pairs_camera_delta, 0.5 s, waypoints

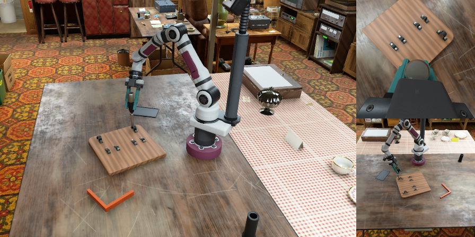R -233 -57 1565, -17 98 6, -96 -18 22, 32. Camera 932, 3 -85 -52

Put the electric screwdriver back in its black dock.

position x=-1 y=-13 z=-8 rotation rx=-0.2 ry=-0.2 rz=+0.3 grip=-32
